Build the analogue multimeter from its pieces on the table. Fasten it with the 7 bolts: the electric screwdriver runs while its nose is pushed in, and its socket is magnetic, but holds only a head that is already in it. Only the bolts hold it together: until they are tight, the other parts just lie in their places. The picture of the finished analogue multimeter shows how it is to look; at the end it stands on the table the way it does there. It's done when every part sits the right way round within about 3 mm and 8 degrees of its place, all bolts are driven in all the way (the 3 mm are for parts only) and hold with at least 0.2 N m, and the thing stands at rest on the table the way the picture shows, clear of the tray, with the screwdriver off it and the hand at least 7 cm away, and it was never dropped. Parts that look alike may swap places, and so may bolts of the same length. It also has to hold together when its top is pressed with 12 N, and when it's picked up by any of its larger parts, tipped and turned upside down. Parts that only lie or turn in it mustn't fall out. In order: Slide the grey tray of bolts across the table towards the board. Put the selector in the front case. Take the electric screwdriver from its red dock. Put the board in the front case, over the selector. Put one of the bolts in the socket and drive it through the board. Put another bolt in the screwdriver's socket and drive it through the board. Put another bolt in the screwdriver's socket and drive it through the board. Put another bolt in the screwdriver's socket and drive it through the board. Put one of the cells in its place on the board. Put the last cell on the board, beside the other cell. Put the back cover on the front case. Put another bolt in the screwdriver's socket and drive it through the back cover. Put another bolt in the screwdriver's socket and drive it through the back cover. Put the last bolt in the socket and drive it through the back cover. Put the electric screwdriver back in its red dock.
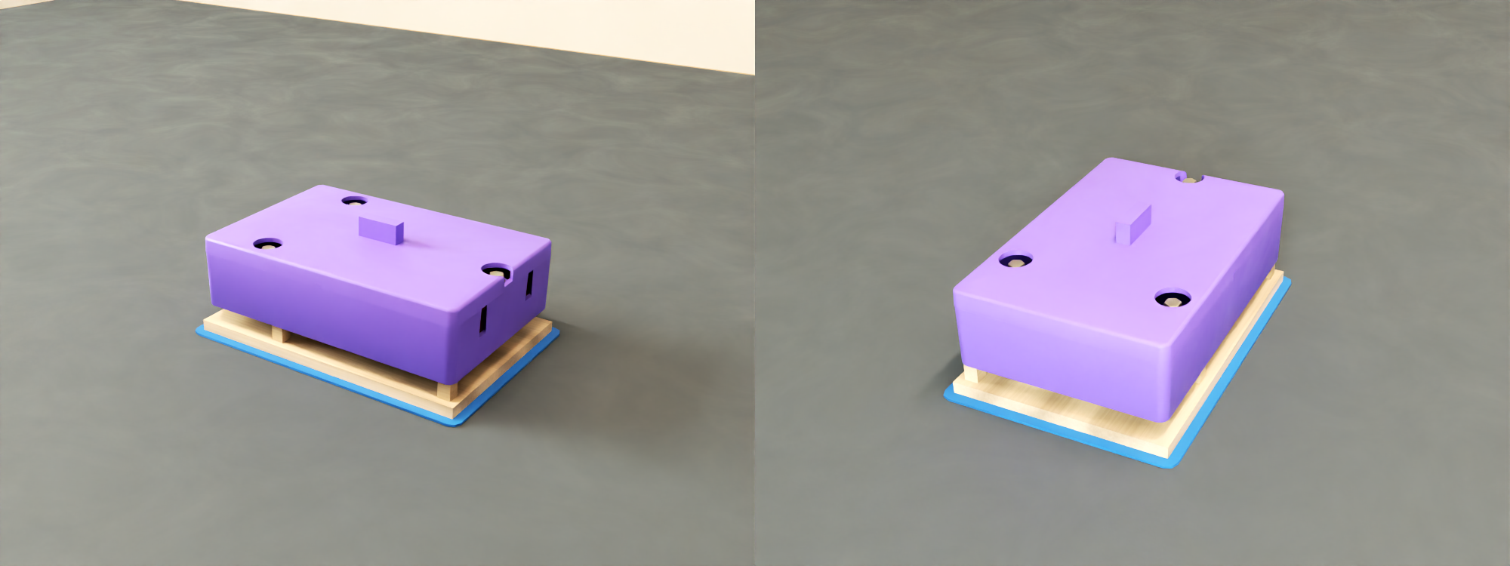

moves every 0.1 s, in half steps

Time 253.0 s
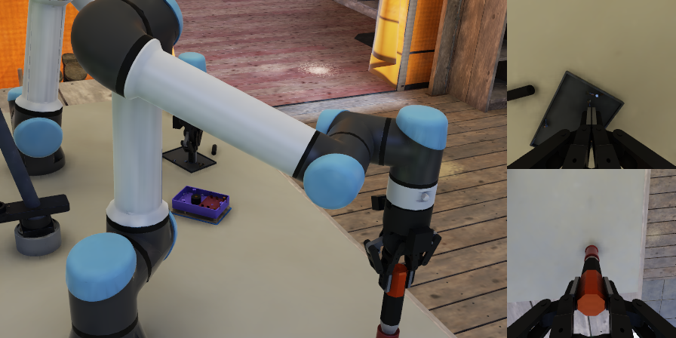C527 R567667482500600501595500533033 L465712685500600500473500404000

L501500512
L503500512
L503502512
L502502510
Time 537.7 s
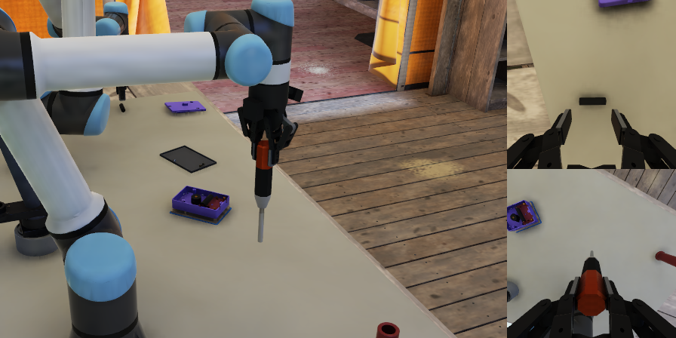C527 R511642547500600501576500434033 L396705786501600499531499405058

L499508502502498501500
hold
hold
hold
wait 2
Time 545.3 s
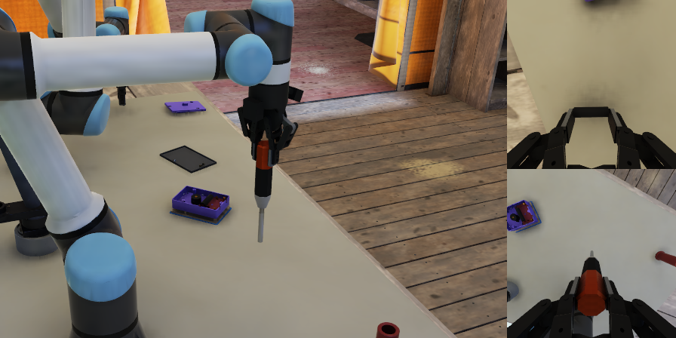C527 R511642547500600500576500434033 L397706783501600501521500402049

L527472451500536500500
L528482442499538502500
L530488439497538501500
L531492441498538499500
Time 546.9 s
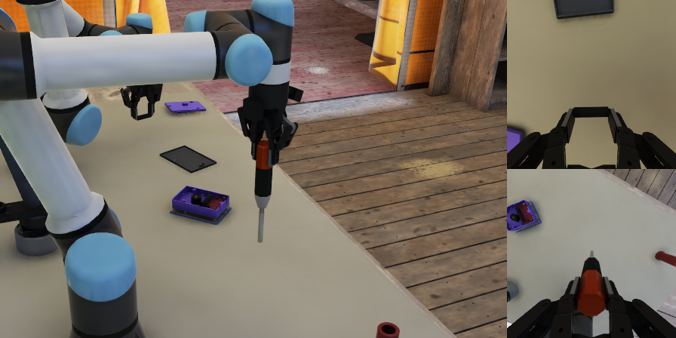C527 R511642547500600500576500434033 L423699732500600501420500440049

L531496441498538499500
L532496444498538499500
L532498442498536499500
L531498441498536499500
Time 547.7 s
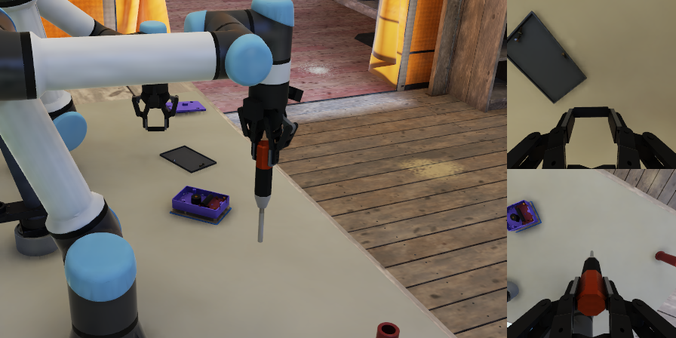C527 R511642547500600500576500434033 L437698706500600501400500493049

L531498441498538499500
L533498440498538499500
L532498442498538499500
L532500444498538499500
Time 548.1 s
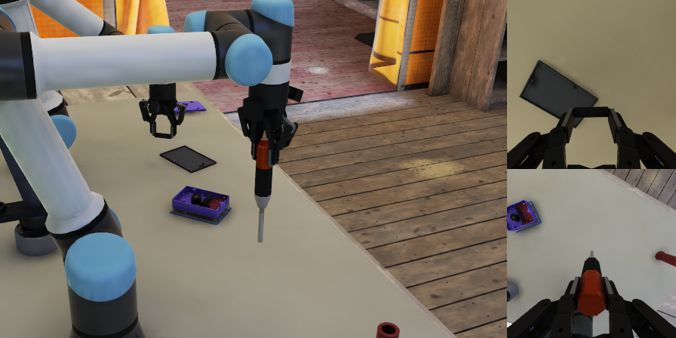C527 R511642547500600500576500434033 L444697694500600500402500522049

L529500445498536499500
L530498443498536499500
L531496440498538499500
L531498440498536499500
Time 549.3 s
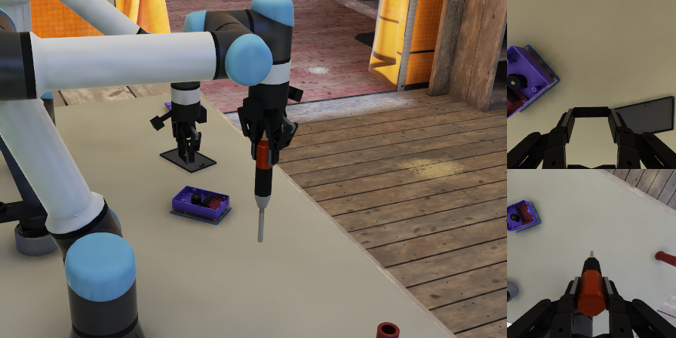C527 R511642547500600500576500434033 L464696655500600501452499588049

L528498442498536499500
L529498445498536499500
L531496446498536499500
L532496444500538500500
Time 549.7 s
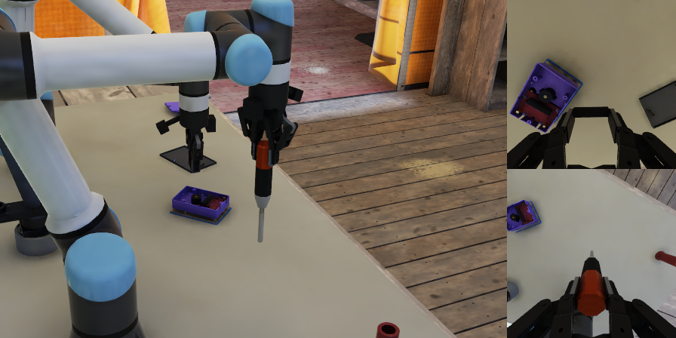C527 R511642547500600500576500434033 L470696642500600500479500598049

L532496444500538500500
L532498442498536499500
L532500442498536499500
L530504443498538499500
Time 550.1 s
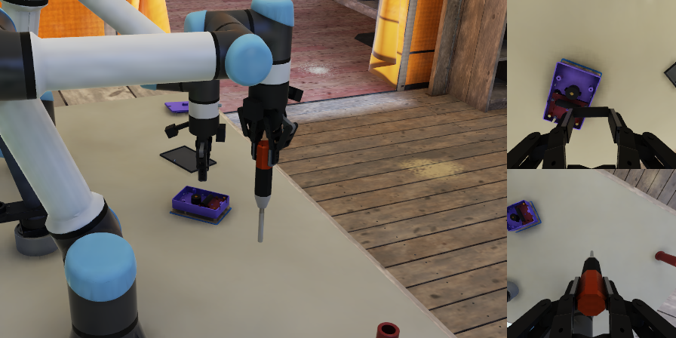C527 R511642547500600500576500434033 L477695629500600500507500600049

L529510445498536499500
L524518452500532500500
L519522462500528500500
L512522479498520499500
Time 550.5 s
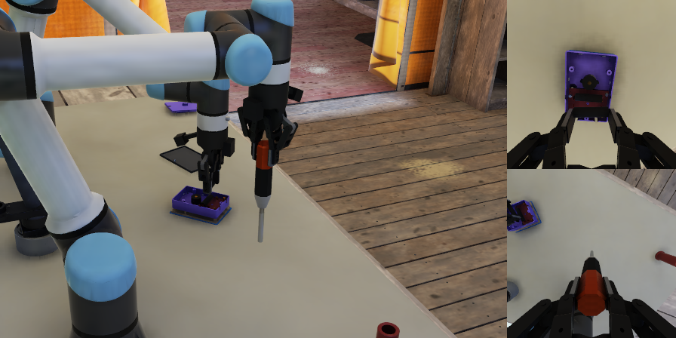C527 R511642547500600500576500434033 L482699619500600501532499595049

L504518491498514499500
L499512497
hold
hold
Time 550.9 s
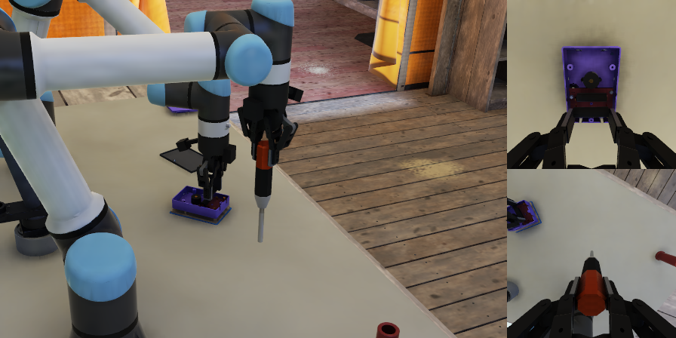C527 R511642546500600501575500434033 L483701618500600500537500593049

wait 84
L502502501
L503508499
L503512499
L503512499
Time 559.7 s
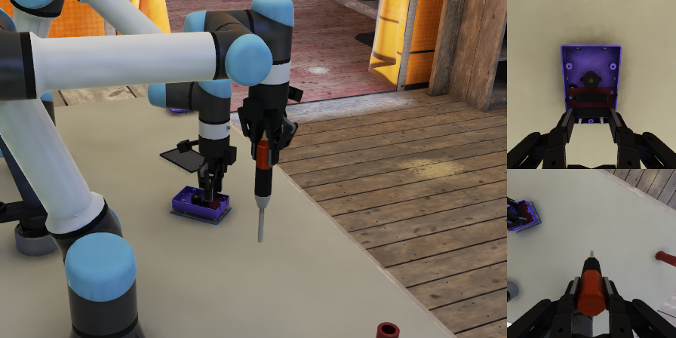C527 R511642547500600501576500434033 L483703618500600500537500593049

L503512499498500499500
L502512501
L500510500
L500506500
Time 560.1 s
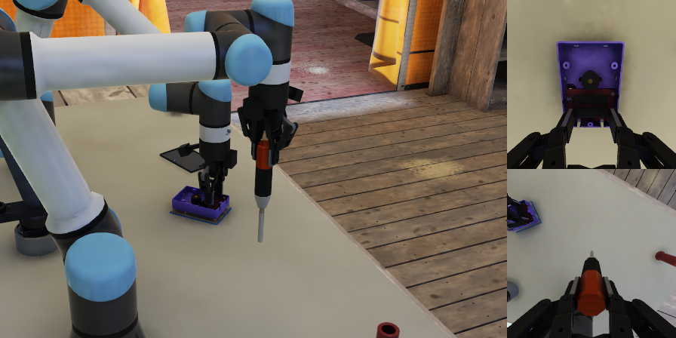C527 R511642547500600501576500434033 L484705618500600499537501593049

L500504500
hold
hold
L500500500
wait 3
L498502499
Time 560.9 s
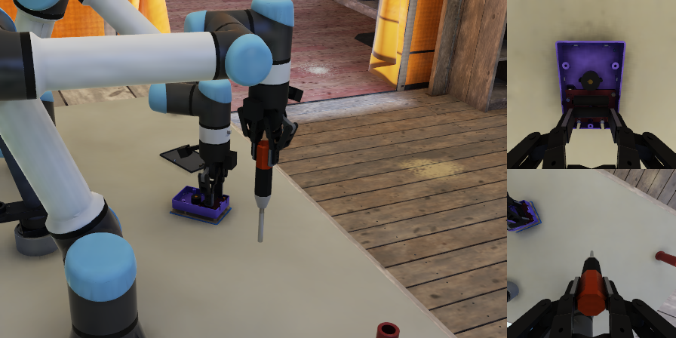C527 R511642547500600501576500434033 L484706618500600499537501593049

L499504497
L499506497
hold
L500506500
L500504500
hold
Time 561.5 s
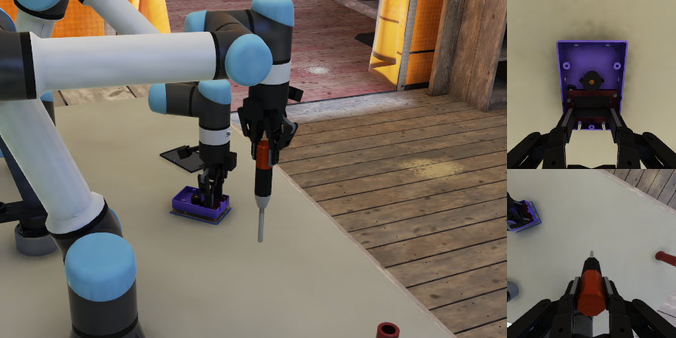C527 R511642547500600501576500434033 L483706617500600499537501593049

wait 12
L500504500500500500514
L500504500500500500506
hold
hold
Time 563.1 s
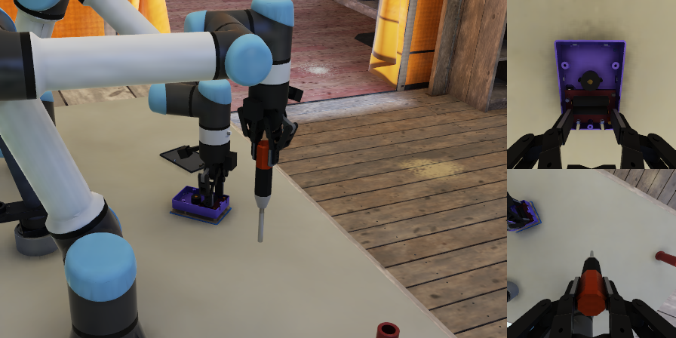C527 R511642547500600501576500434033 L484706618500600500537500593055

hold
L500500500
hold
hold
L500498500
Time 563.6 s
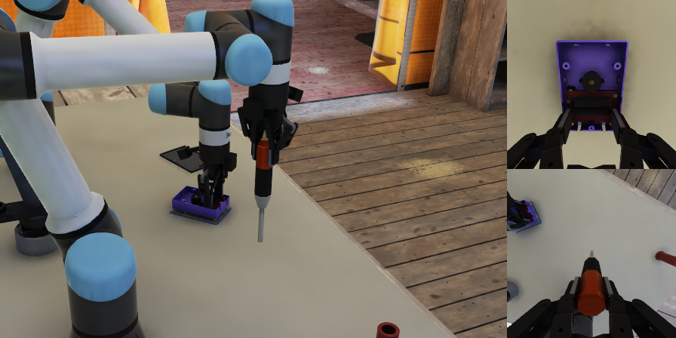C527 R511642547500600501576500434033 L483707617500600499537501593055

L500490500
L500482500
L499474502
L499472502
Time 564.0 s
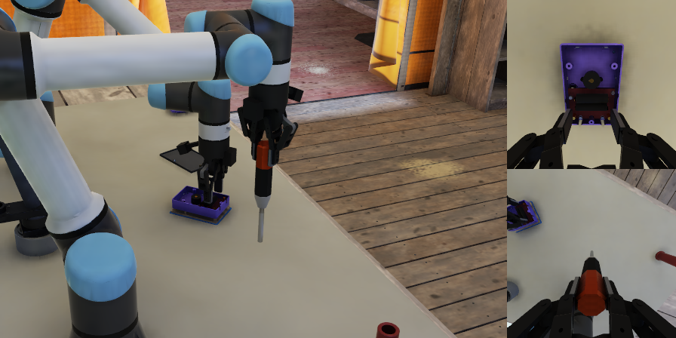C527 R511642547500600501576500434033 L483702618500600499537501593055

L502472501
L500482500
L500492500
hold
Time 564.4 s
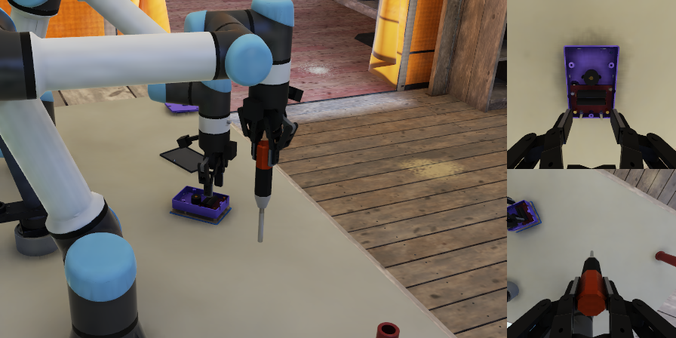C527 R511642547500600501576500434033 L483699618500600499537501593055

hold
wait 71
L500500500500500500462
L498490505
L496476514500496500500
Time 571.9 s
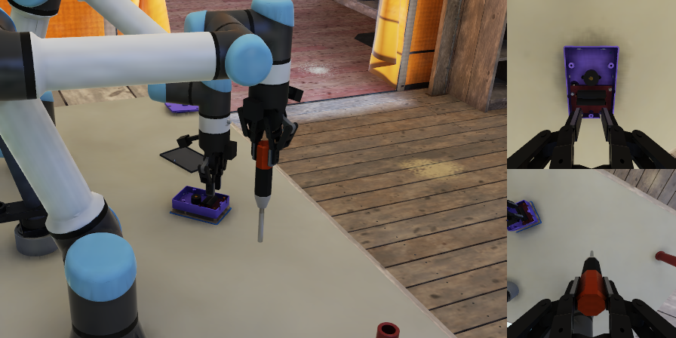C527 R511642547500600501576500434033 L483699618500600499537501593016

L494470537500492500500
L489474568499490502500
L482484588499488502500
L481490597499486502500
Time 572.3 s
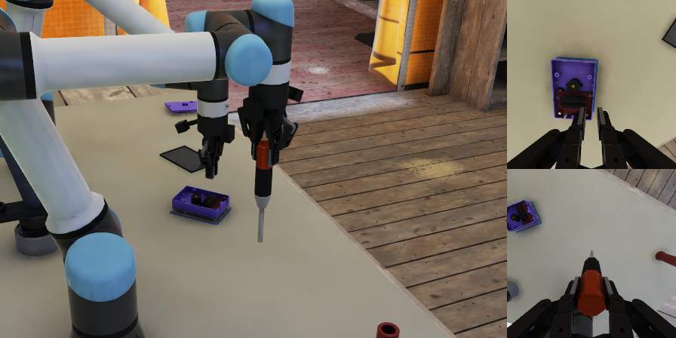C527 R511642546500600501576501434033 L481693631500600499530501595017

L481496601501486503500
L481500601501488503500
L481502601502488501500
L482502604502486501500
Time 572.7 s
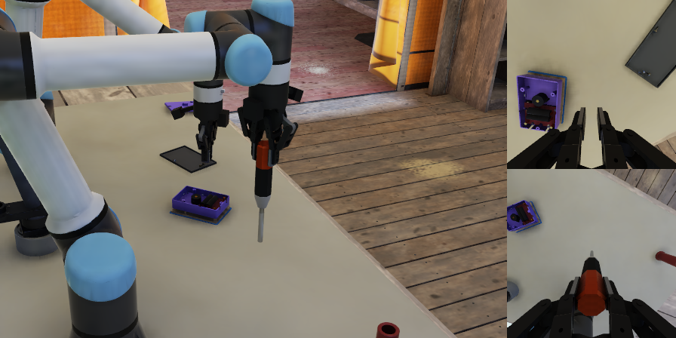C527 R511642547500600501576501434033 L477693653499600498521502598017

L483502602501486503500
L482502604501486503500
L482502604501486503500
L482502604501486503500
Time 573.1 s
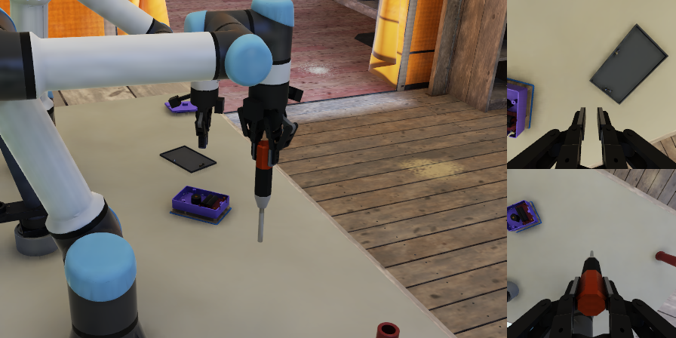C527 R511642547500600501576501434033 L473693676498600498511503599017

L481500601501488503500
L480498603502488501500
L480496603502486501500
L482498604503486503500
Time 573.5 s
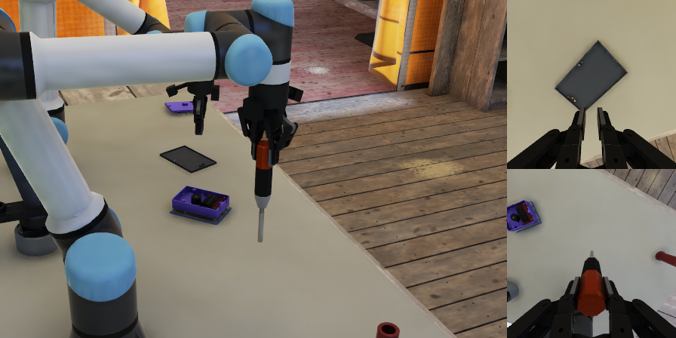C527 R511642547500600501576501434033 L468693698498600497501503600017

L482500604503486503500
L479502605501486503500
L479504605501488503500
L484506600501488503500
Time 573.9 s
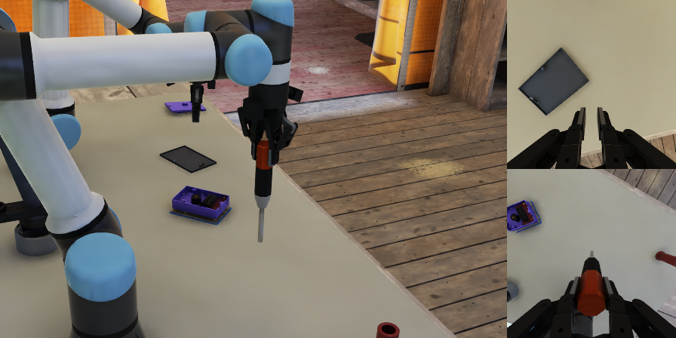C527 R511642547500600501576501434033 L464693720496600497491503600017

L484506600502486501500
L483504602502486501500
L481502601504486502500
L480502598503488503500
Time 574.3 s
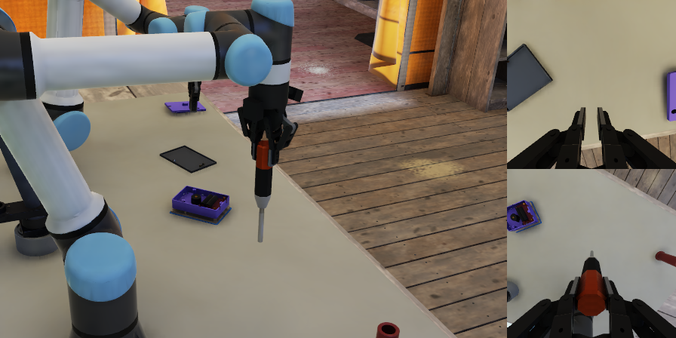C527 R511642547500600501576501434033 L460694742496600497480502598017

L481500601501488503500
L484500605501486503500
L484502605502486501500
L483504606502486501500
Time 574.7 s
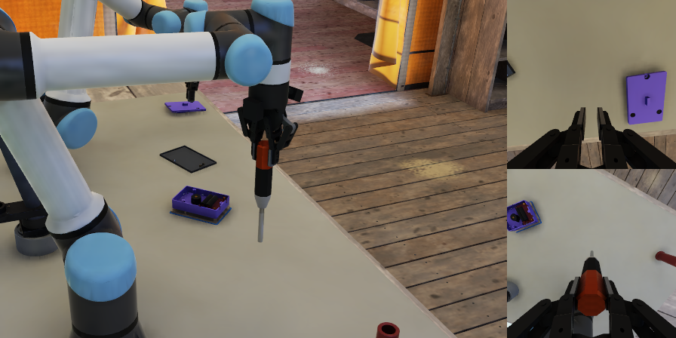C527 R511642547500600501576500434033 L456694765494600497470502596017

L484504600502488501500
L483506597501488503500
L482514588501488503500
L484524574502488501500
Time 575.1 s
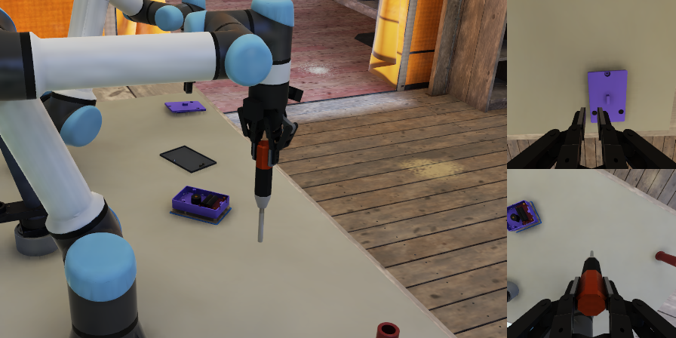C527 R511642547500600501576500434033 L452696786493600496462501592017

L489528548502492501500
L496526524502496501500
L499518508
hold
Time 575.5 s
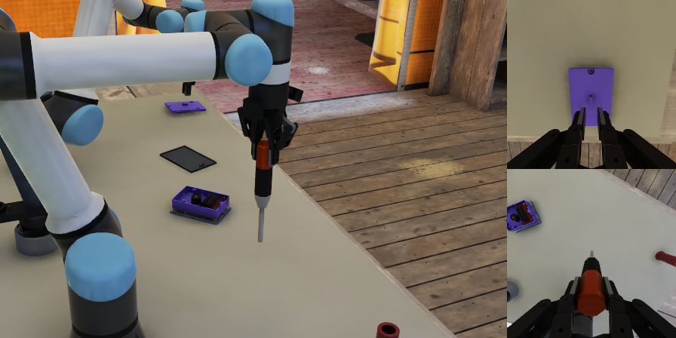C527 R511642547500600501576500434033 L451701793493600496458501591017

L500502500
hold
L500500500500498500500
hold
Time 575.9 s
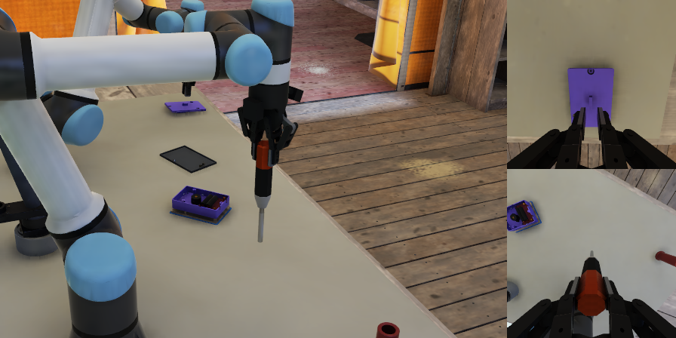C527 R511642547500600501576500434033 L451702793493600496457500590017

hold
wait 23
L499510497
L497522497502500501500
L497528497
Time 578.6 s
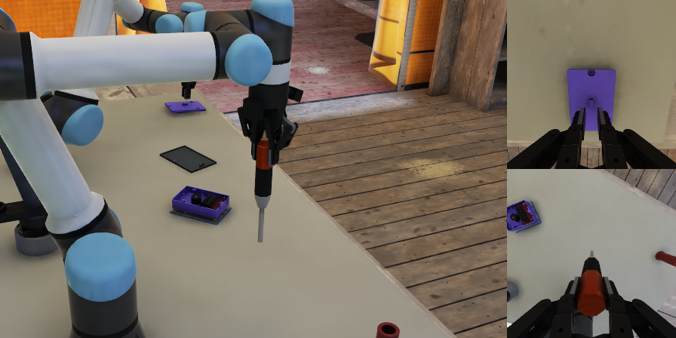C527 R511642547500600501576500434033 L450705792493600497457500590017

L497526497502500501500
L497524497
L498520499
L499514502
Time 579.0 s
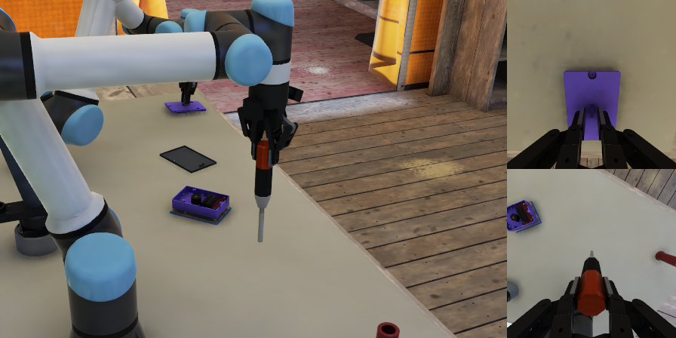C527 R511642547500600501576500434033 L450709792492600497457499590017

L499510502
L500506500
L500504500
hold
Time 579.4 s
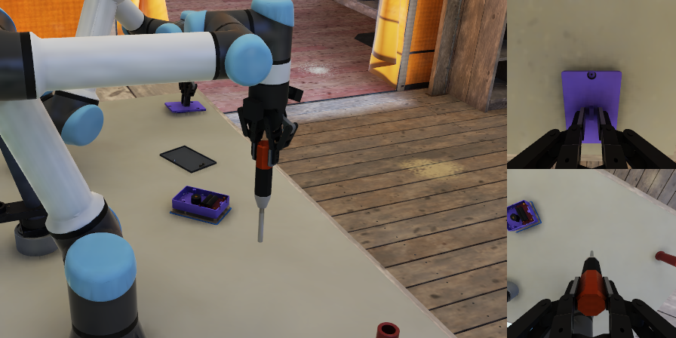C527 R511642547500600501576500434033 L450711792492600497457499590017

hold
L498500499500500500483
hold
hold
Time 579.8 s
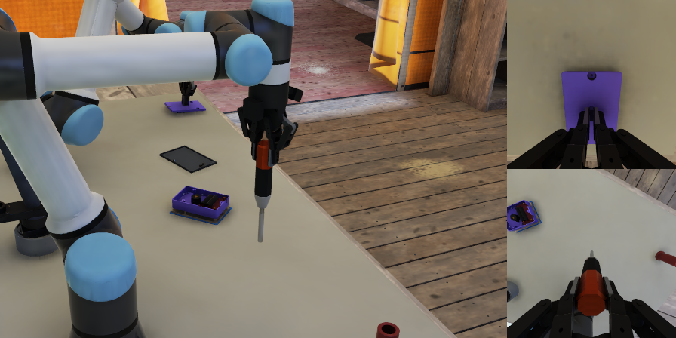C527 R511642547500600501576500434033 L450711792492600497457499590004

hold
hold
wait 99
L500500500500500500514
L500500500500500500511
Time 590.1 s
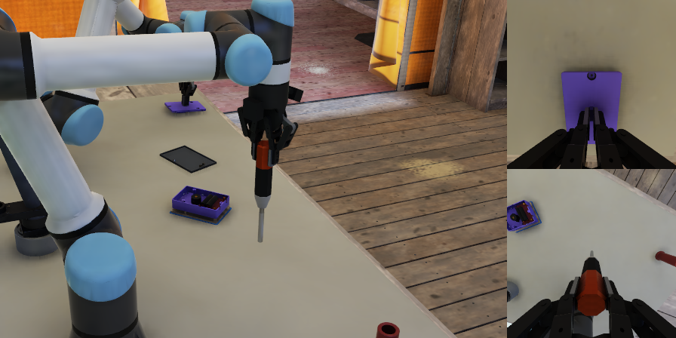C527 R511642547500600501576500434033 L450711792492600497457499590014

hold
hold
L500496500
L500482500
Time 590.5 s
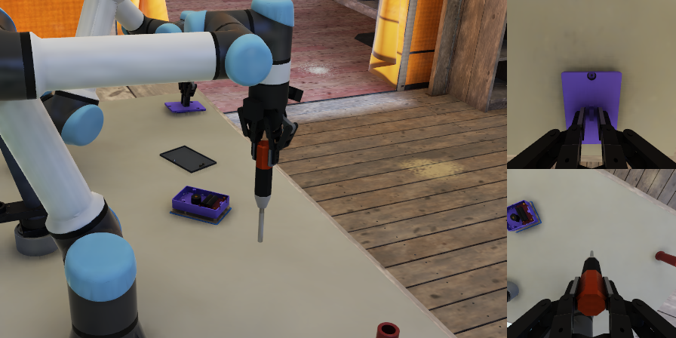C527 R511642547500600501576500434033 L450711792492600497457499590017

L502466495
L507452470500506500500
L514450440500512500505
L517460418501514498500
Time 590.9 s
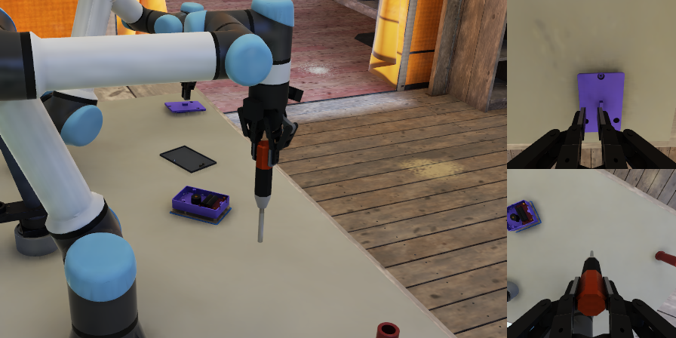C527 R511642546500600500576500434033 L451701785493600498461499592017

L516478406498512499500
L516488400498512499500
L518494396498514499500
L518496396498514499500
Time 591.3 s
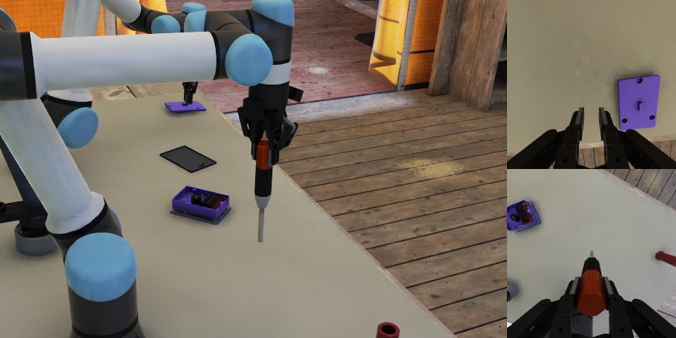C527 R511642547500600500576500434033 L455698764493600498470499596022

L519496394498514499500
L520496397499514497500
L521496395497514497500
L518492401496514498500
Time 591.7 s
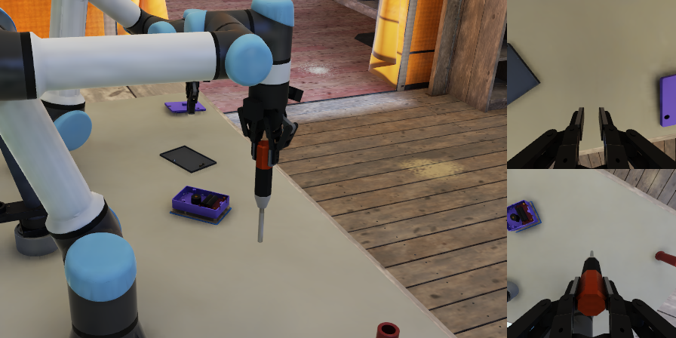C527 R511642547500600500576500434033 L459697741495600499481500598022

L519492399498514499500
L518492401498512499500
L520494397498514499500
L521496400499514497500
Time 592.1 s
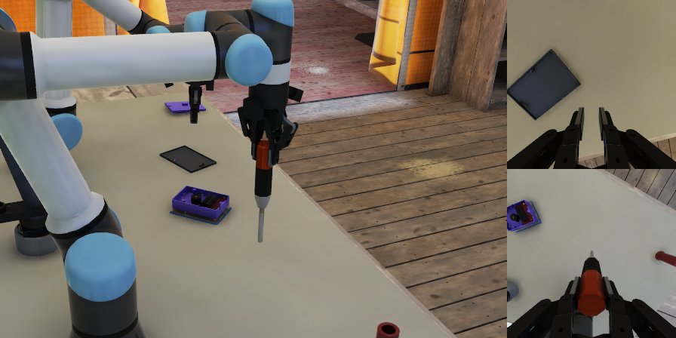C527 R511642547500600500576500434033 L463696719495600499491501600022

L522498396499514497500
L522496396499512497500
L519496394498514499500
L518498396496514498500
